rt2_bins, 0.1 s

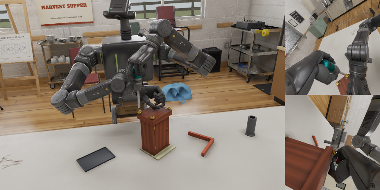R 458 110 202, 71 50 -50, -58 82 -1, 0, tips 17 37 106, 18 57 108, 6 43 74, -10 40 66, -21 39 60. L 471 8 350, 0 -5 -100, -50 87 -4, 27, tips 15 -27 124, 23 -68 125, 7 -70 125, -10 -43 56, -21 -42 51. Base. Camera 1331 -71 654, -91 10 -40, 13 99 -5

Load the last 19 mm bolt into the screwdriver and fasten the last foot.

0 128 128 128 128 128 128 255 128 128 128 128 128 128 128 128 128 128 128 128 128 128 128 128 128 128 128 128 128 222 128 128 128 128 128 128 128 128 128 128 128 128 128 128 128 128 128 128
